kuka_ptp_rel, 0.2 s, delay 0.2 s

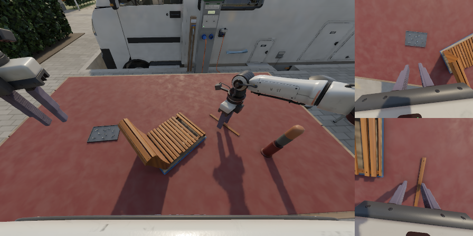R joints 85 38 -103 78 -91 74 0, 537 -245 29, 0 0 -100, 65 -76 0, 48. L joints 138 73 -123 112 -73 98 56, 379 373 259, 0 0 -100, 34 -94 0, 32. Torso joints 333. Base. Head 0 50. Camera 147 0 538, 64 0 -77, 0 -100 0

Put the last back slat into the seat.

R: PTP_REL {A1 0.28, A2 1.37, A3 0.15, A4 0.18, A5 0.17, A6 0.31, A7 -1.25}
R: GRIP(40.0)
L: GRIP(33.0)
